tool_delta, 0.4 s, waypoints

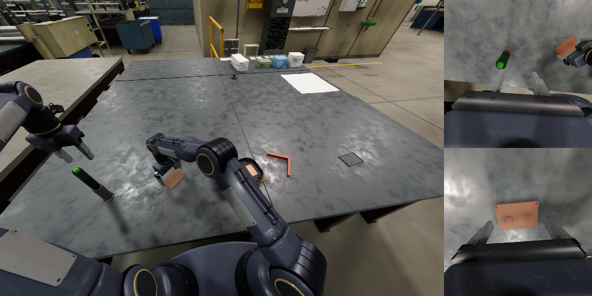R -257 641 426, 0 100 -1, -52 -1 -85, 110. L -500 399 337, 1 100 0, 98 -1 20, 58. Base. Head -9 46. Camera 685, 0 72 69, 100 0 0

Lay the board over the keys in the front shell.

R500500512500499500500 L499450515501500505500 B500500500
